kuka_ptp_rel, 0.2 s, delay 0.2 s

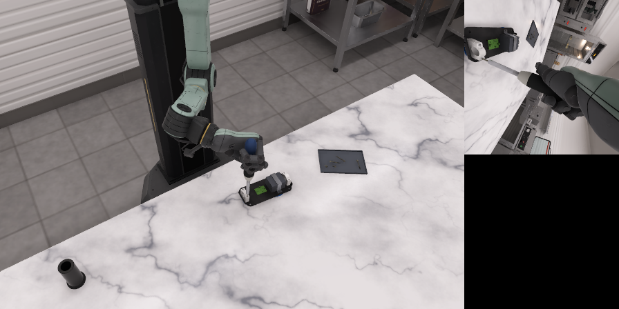R joints 37 -4 121 68 -85 -140, 550 -79 187, 94 -1 -34, -1 100 -4, 0, tips 78 115 95, 28 38 86, 7 37 70, -15 37 62. Torso joints 625. Camera 1016 -461 996, -55 34 -76, 53 85 0

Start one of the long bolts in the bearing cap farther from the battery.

PTP_REL {A1 -0.04, A2 -0.11, A3 -0.45, A4 0.02, A5 0.24, A6 -0.51}
